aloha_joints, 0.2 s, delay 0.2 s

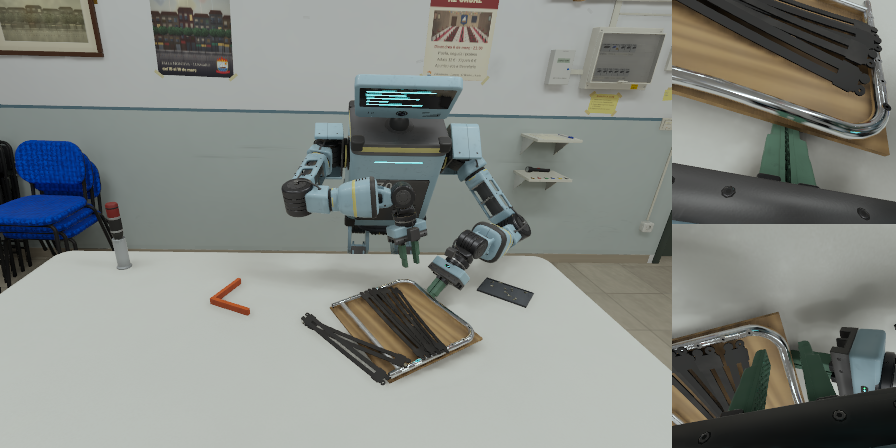R joints 106 20 -82 106 -107 86 -118, 470 4 106, 12 18 -98, -39 91 12, 30. L joints 65 32 -51 104 -123 55 -11, 536 51 20, 35 -65 -68, -87 -49 2, 2. Torso joints 377. Base. Camera 1504 -263 654, -92 3 -38, 3 100 2
[1.130, 0.565, -0.887, 1.822, -2.149, 0.962, -0.190, 0.01, 1.846, 0.343, -1.423, 1.848, -1.874, 1.494, -2.066, 0.27, 0.377, 0.000, 0.000, 0.000]

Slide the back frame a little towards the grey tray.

[1.130, 0.566, -0.886, 1.825, -2.147, 0.960, -0.190, 0.00, 1.846, 0.343, -1.423, 1.848, -1.875, 1.495, -2.065, 0.27, 0.377, 0.000, 0.000, 0.001]
